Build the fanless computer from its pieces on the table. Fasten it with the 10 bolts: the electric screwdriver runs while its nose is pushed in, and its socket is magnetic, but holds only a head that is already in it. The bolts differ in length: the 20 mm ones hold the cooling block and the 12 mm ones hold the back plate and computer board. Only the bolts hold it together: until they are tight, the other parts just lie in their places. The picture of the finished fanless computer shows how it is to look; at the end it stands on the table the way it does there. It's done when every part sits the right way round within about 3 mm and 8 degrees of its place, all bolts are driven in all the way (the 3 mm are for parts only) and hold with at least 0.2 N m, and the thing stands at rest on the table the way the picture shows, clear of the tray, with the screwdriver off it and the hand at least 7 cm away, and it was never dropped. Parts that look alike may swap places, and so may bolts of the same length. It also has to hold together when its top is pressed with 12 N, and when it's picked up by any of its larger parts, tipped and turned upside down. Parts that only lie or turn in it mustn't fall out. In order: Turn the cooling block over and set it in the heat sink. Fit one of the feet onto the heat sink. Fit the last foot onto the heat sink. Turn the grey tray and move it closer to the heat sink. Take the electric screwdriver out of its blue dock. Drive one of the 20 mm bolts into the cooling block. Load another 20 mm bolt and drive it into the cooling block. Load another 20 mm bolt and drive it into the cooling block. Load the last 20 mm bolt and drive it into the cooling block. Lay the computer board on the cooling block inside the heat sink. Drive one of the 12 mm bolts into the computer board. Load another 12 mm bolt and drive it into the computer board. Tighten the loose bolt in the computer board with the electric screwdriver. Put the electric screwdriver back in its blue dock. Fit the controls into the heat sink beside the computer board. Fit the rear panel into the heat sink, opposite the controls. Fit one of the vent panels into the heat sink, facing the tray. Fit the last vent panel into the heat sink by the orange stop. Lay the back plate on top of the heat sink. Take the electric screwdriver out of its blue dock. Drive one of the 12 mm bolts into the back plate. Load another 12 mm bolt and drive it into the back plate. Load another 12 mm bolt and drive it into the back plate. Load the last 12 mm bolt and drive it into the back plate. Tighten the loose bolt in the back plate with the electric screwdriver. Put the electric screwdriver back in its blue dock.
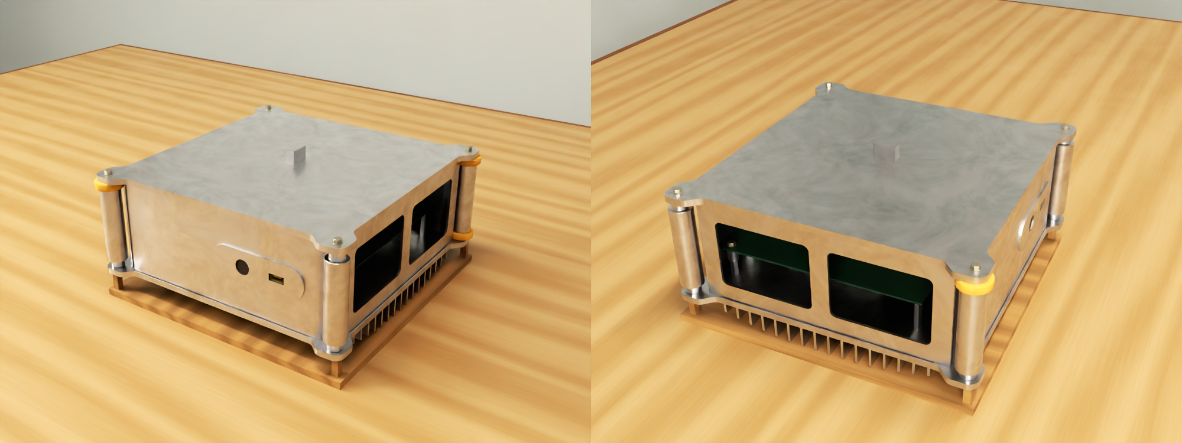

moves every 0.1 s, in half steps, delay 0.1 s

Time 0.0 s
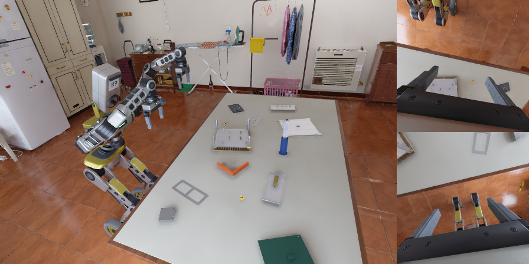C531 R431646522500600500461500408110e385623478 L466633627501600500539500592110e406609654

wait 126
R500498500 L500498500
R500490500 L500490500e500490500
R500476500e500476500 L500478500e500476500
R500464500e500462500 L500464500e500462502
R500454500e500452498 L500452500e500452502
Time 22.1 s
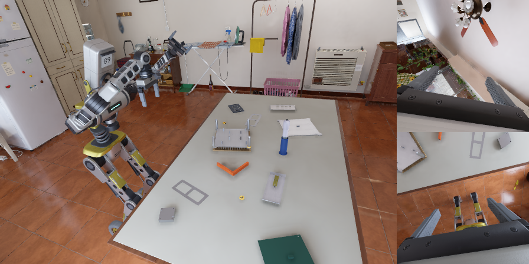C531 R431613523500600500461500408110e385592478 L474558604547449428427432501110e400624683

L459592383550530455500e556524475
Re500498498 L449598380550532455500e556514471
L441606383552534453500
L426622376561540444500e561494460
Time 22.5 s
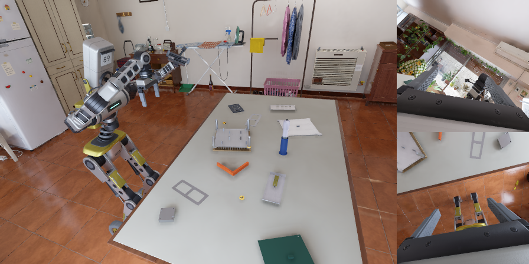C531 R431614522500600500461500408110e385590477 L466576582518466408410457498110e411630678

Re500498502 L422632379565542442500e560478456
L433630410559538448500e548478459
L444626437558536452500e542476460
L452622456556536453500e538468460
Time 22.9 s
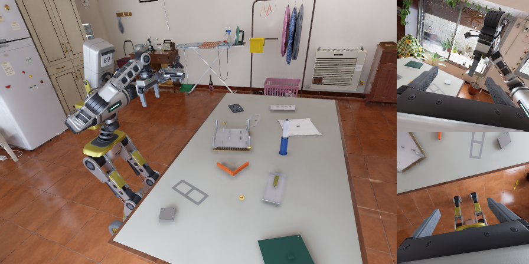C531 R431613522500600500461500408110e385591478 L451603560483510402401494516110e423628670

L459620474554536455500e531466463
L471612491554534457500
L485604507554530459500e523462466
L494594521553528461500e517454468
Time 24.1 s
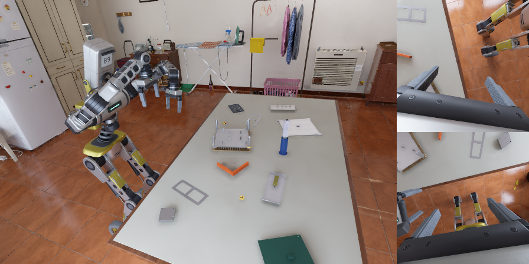C531 R431613523500600500461500408110e385591478 L450652572489598481435508576110e433606651

L519508532523506488500
L514504525519506490500
L510502519513504493500e497484492
L507500511508502495500
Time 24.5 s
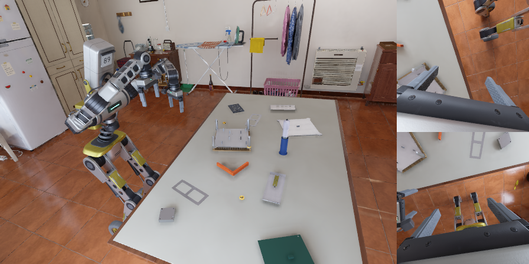C531 R431613523500600500461500408110e385591478 L453654578498600498439500579110e433602648

L503498506504500498500
hold
hold
L500500498
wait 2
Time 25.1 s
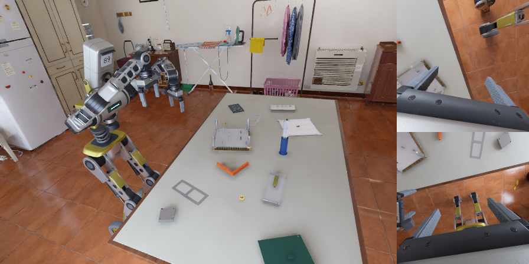C531 R431613523500600500461500408110e385591478 L454654579499600500439499580110e433600648

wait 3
L498500502
L487500511
L476500520
L472500523
L476502520
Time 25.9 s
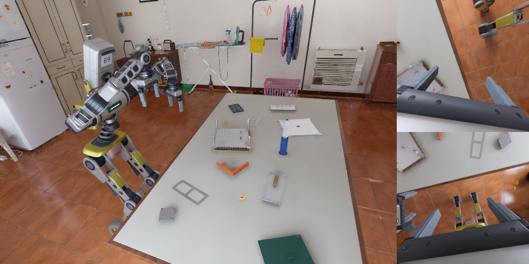C531 R431613522500600500461500408110e385591478 L451654582499600500439499580110e431601651

L485502511
hold
hold
hold
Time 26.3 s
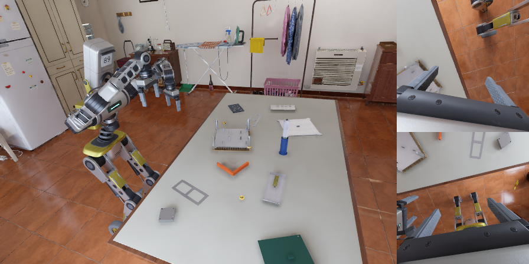C531 R431613522500600500461500408110e385591478 L448654584499600500439499579110e430602654

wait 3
B504500498
R498500496500502500500 L502500496500502500500 B515500492
R497502488500504500500 L505500487500504500500 B531500485
R498502480500504500500 L506502479500506500500 B545499478
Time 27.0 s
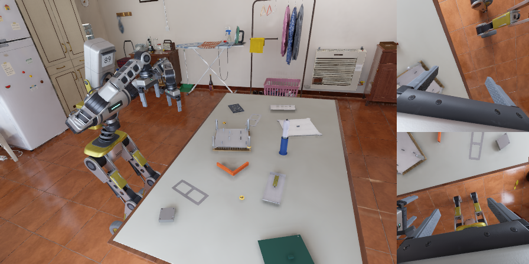C531 R433613520500600500459500409110e386591476 L451654581500600500441500581110e433602652

R498502480500506502500 L506502477500506500500 B554498473
R493500485 L504500482500504500500 B556498472
R493500491500502500500 L501500490500502500500 B552499474
R498500500 B543500478
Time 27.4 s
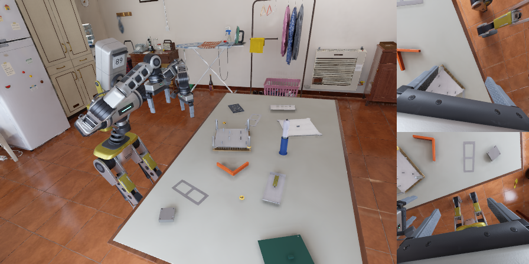C531 R449613499500600500449499414110e397591461 L474654558499600500451500587110e460601632

R503500510500498500500 L497498508500498500500 B530500485
R505498516500496500500 L498498516500496500500 B514500493
R508498517500494500500 L496498522500494500500
R506496518 L496498522500494498500
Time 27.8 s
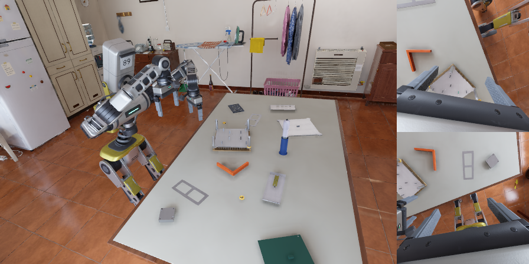C531 R458614492499600500447500415110e405591454 L484654550499600501453499588110e476601621

R505500512500496498500 L499500514
L501502506
R502500500
hold
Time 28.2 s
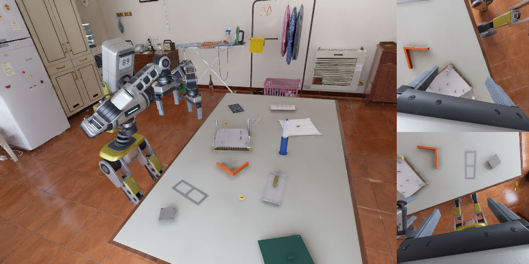C531 R458613494500600500450500414110e406591456 L483654553500600501451499587110e474602625

hold
hold
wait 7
R500502498500502500500
R499516488500512500500e489498489
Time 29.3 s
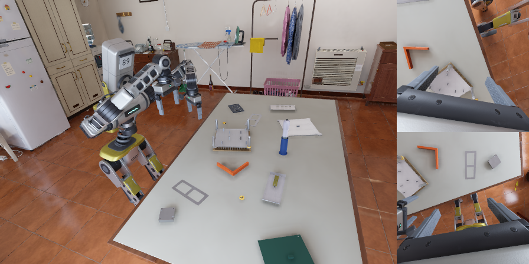C531 R458613494500600500450500414110e406591456 L483654553500600500451499587110e474602625

R498532476500528500497e476496476
R494552460500546500500e461492466
R491568447500562500500e448488461
R490578439502570500500
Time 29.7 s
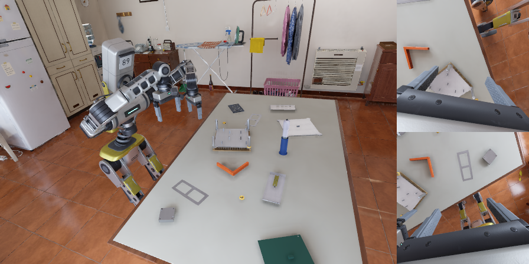C531 R457622488500600499429500429107e401590452 L483654553500600500451500587110e474602625

R490580439502572500495e460516456
R492582438500572500500
R492578440500572500500
R492580440500574500500
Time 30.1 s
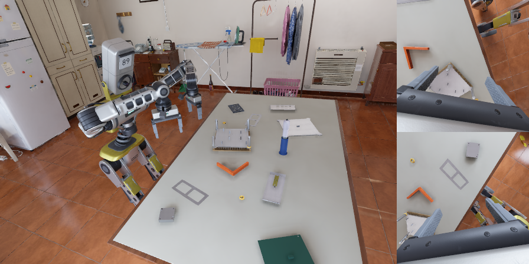C531 R455639475500600500403500476102e392593442 L483654553500600500451500587110e474602625

R490580439500574500496
R488582437500572500500e471526473
R488582437500572500497
R488580437500574500500
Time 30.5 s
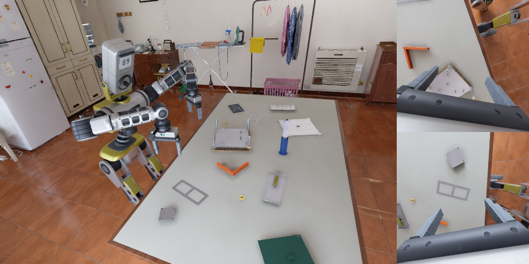C531 R453657461500600500405500530095e387599435 L483654553500600500451499587110e474602625

R488578439500574500500
R490580439500572500500
R492582436500572500496e491528485
R492584436500574500500
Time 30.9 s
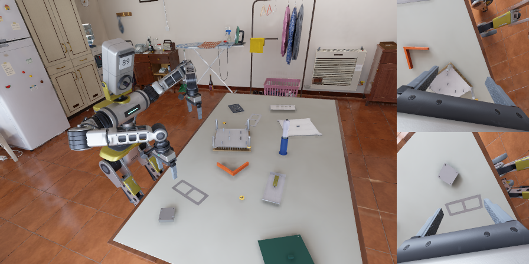C531 R451675448500600501435499576091e382606431 L483654553500600500451500587110e474602625

R490582437498574500500
R490576441498568500500
R493566446500562498497
R494552460500548498500
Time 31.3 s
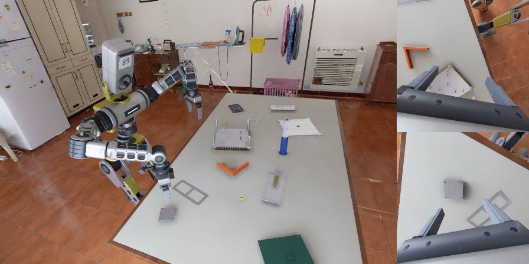C531 R449692435500600500482500598088e381613428 L483654553500600500451500587110e474602625

R495536472500532500500e497528494
R499518486500516500500
hold
hold
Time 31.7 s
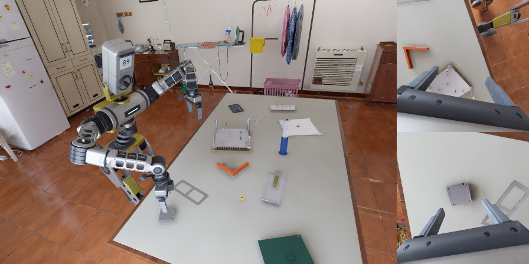C531 R448699429500600501503499600088e381618427 L483654553500600500451499587110e474602625

hold
hold
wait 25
R496514496
R487532493
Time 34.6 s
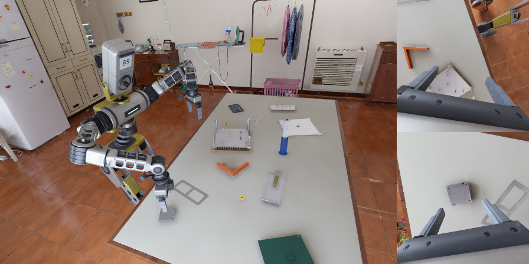C531 R448698430500600500502500600088e381618427 L483654553500600500451499587110e474602625

R485550489
R487560491
R491560495
R498552498
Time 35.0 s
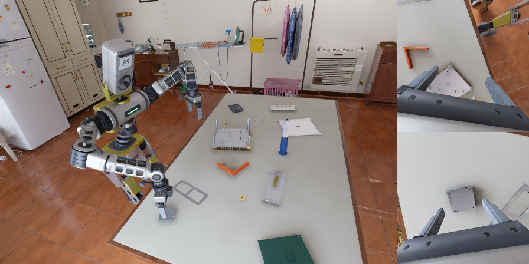C531 R446708428500600501502499600088e380623426 L483654553500600500451500587110e474602625

R500536500
R502520500
R500510500
R500508500
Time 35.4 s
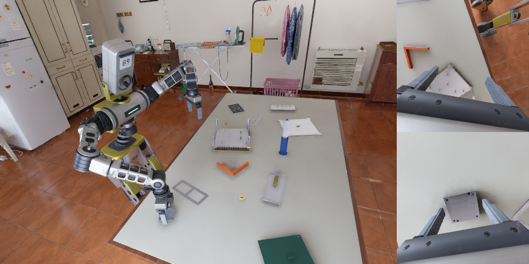C531 R446716428500600501503499600088e382627426 L483654553500600500451500587110e474602625

hold
hold
R500500500498500500467
hold
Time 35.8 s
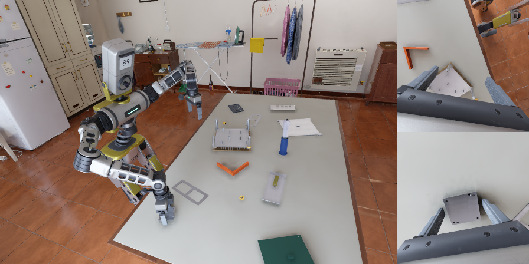C531 R445717427500600501502499600088e382627426 L483654553500600500451499587110e474602625

R500500500500500500500
hold
hold
hold
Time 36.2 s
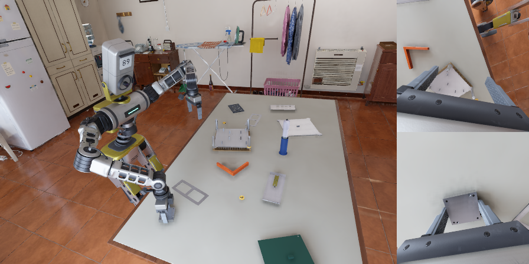C531 R445717427500600500503500600067e382627426 L483654553500600500451499587110e474602625

hold
R502490500
R502478502
R500468502
R498464500
R500468498
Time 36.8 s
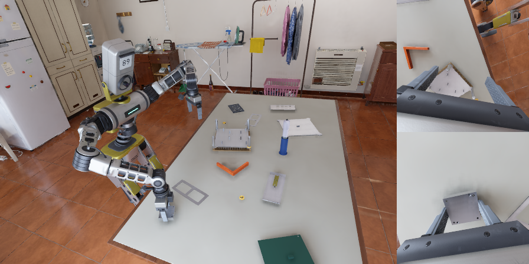C531 R446714428500600500502500600067e381626426 L483654553500600501451499587110e474602625

R500476500
hold
R502494500
hold
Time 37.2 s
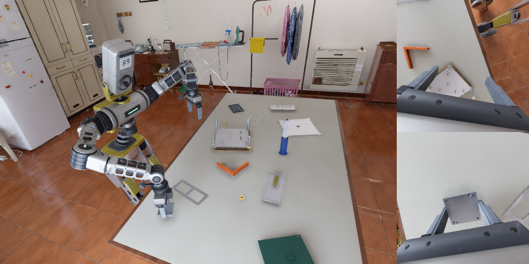C531 R446709428500600500503500600067e380623426 L483654553500600501451499587110e474602625

hold
hold
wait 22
R499476506502502498500 L499504492493500509500
R495448513504502498500 L498508482484498522495
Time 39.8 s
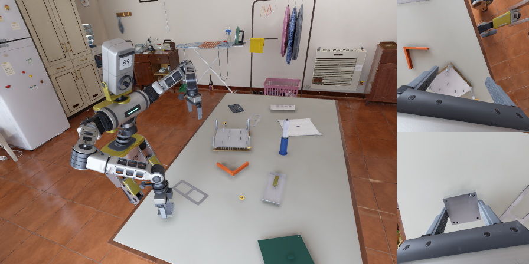C531 R446708428500600500503500600067e380623426 L483654553499600500451500587110e474602625

R493430531511506491500 L495512472475496538500
R487424551519512486500 L494516460467496551497
R482424564523514484500e439476492 L494516454461496560500e514544503
R482424568525514484500 L494514452458496562497
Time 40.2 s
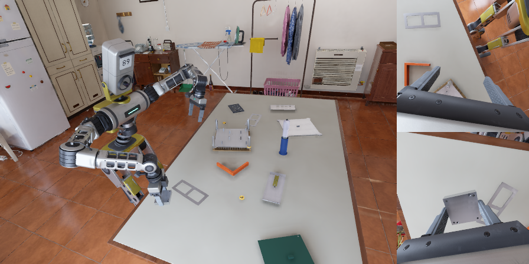C531 R443693436508599509509490599067e372619424 L482657546469593480449502586102e476609626

R480426570527514483500 L494512452458496564500
R476428570529514483500 L496510454460498564497
R477426572529514485500 L496506456460498564500
R479424574529514485500 L498504458460496564497e519558468
